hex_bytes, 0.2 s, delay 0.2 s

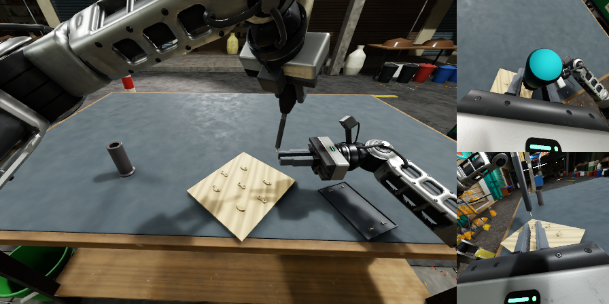R 136 268 327, -100 7 4, 4 0 100, 12. L 119 112 335, 44 71 56, 79 0 -61, 35. Base. Camera 380, 0 61 80, 100 0 0

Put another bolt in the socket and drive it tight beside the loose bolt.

75E7F06D38274AA779E4176B6718FA800800800FFF800800800
